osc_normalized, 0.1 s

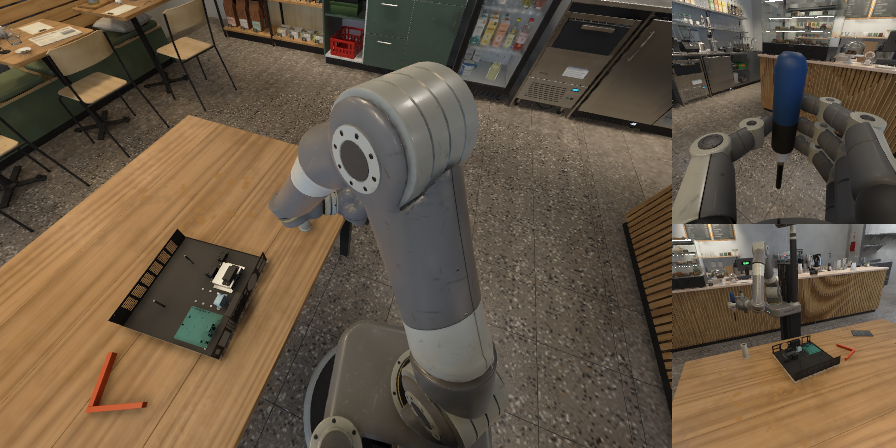R 444 88 302, 35 -93 -7, -94 -35 0, 26, tips 0 -24 175, 30 25 177, 0 25 177, -30 24 178. Base. Head 12 56. Camera 10 172 788, 55 12 -83, 21 -98 0

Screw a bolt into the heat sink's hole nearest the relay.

[-0.001, 0.025, 0.003, 0.000, 0.000, 0.000, 0.86, 0.000, 0.000, 0.000, 0.000, 0.000, 0.000, 0.000, 0.000, 0.000, 0.000, 0.000, 0.000, 0.002, 0.000, 0.024, 0.000, 0.000]
